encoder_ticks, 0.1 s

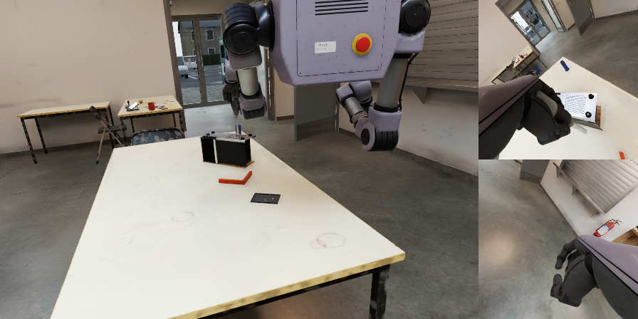R joints 1 -4 114 -28 -86 38, 442 -326 236, 0 0 -100, 72 -70 0, 2, tips 16 34 109, 22 58 109, 5 44 74, -11 40 66, -27 37 60. L joints 39 -8 80 -11 -81 6, 672 221 342, 2 -1 -100, -100 -9 -2, 25, tips 16 -21 124, 22 -62 125, 5 -60 125, -12 -43 56, -28 -40 51. Torso joints 589. Base. Camera -836 296 591, 94 -5 -33, -7 -99 -7
2057,2007,3341,1730,1071,2483,2,16,34,109,22,58,109,5,44,74,-11,40,66,-27,37,60,2494,1960,2959,1928,1122,2116,25,16,-21,124,22,-62,125,5,-60,125,-12,-43,56,-28,-40,51,589,0,0,2048

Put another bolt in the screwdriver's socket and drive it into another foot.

2051,1977,3295,1652,1079,2591,2,16,35,109,22,57,109,5,43,73,-11,40,65,-27,37,59,2470,1975,3024,1948,1075,2099,10,20,-62,107,20,-42,116,5,-42,115,-12,-42,56,-27,-40,51,589,0,0,2048
